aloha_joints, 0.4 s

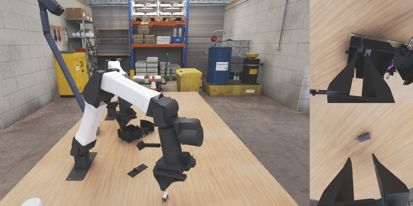R joints -31 28 80 61 90 2, 403 -506 73, 17 -10 -98, 54 84 1, 42. L joints 68 32 74 73 93 24, 193 -53 73, 6 1 -100, 69 72 5, 17. Camera 368 -1014 498, 0 96 -30, 100 -1 -1
[1.189, 0.564, 1.283, 1.276, 1.630, 0.420, 0.23, -0.547, 0.482, 1.398, 1.061, 1.563, 0.027, 0.55]

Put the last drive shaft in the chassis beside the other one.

[1.017, 0.510, 1.317, 1.276, 1.622, 0.353, 0.23, -0.559, 0.488, 1.404, 1.089, 1.563, 0.345, 0.47]
